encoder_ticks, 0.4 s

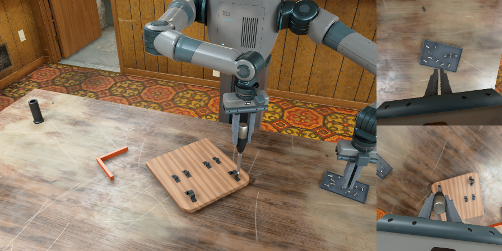R joints 93 -2 -92 74 -87 89 49, 613 127 199, -1 -1 -100, 45 -89 0, 32. L joints 51 64 -55 97 75 -92 37, 556 483 58, -4 -1 -100, -15 99 0, 7. Torso joints 692. Base. Camera 1486 259 857, -77 -28 -57, -33 94 -1
3102,2026,1003,2892,1060,3062,2607,32,2626,2772,1421,3147,2898,1002,2465,7,692,0,0,2048

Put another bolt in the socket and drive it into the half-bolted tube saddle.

3102,2026,1003,2891,1060,3063,2607,22,2508,2897,1434,3224,2881,1295,2133,9,692,0,0,2048
